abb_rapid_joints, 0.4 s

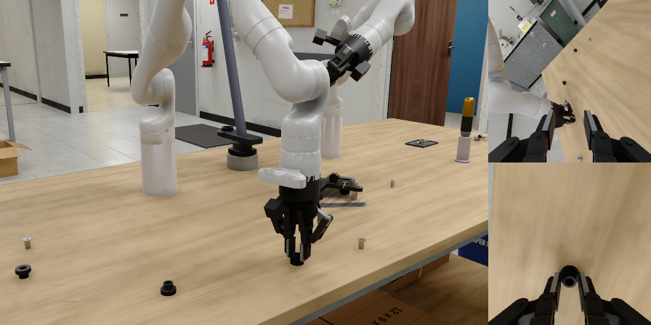R joints -11 51 -19 86 20 47 90, 599 -329 795, 0 0 -100, -97 -26 0, 23. L joints -8 38 -54 101 -47 27 143, 449 -132 1074, 1 -87 -50, -71 35 -62, 36. Camera 1216 -934 1189, -76 59 -26, 61 79 0
T_ROB_R: MoveAbsJ [-11.1,50.6,-19.3,85.5,20.1,47.4,89.8], vmax, fine, tool0;
T_ROB_R: g_MoveTo 22.5;
T_ROB_L: MoveAbsJ [-7.8,37.6,-53.9,100.6,-47.5,26.7,143.2], vmax, fine, tool0;
T_ROB_L: g_MoveTo 36.4;

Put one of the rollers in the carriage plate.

T_ROB_R: MoveAbsJ [-11.2,50.4,-19.3,85.4,20.0,47.6,89.9], vmax, fine, tool0;
T_ROB_R: g_MoveTo 0.3;
T_ROB_L: g_MoveTo 35.8;
